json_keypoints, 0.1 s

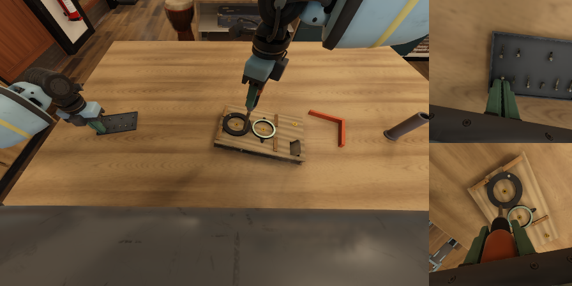R 513 -101 201, 0 1 -100, 86 -51 0, 37. L 536 445 15, 0 0 -100, 8 -100 0, 2. Base. Camera 197 1 487, 51 1 -86, 1 -100 0
{"right": {"points": [512.2, -102.5, 320.9, 488.3, -86.9, 201.0, 537.3, -115.6, 200.9]}, "left": {"points": [535.8, 444.7, 135.0, 537.1, 433.9, 15.0, 535.4, 455.6, 15.0]}, "base": [0.0, 0.0, 0.000]}

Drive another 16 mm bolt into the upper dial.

{"right": {"points": [512.3, -102.5, 317.9, 504.2, -96.2, 198.0, 521.4, -106.3, 197.9]}, "left": {"points": [536.0, 445.1, 134.0, 537.3, 435.2, 14.0, 535.7, 455.1, 14.0]}, "base": [0.0, -0.1, 0.000]}
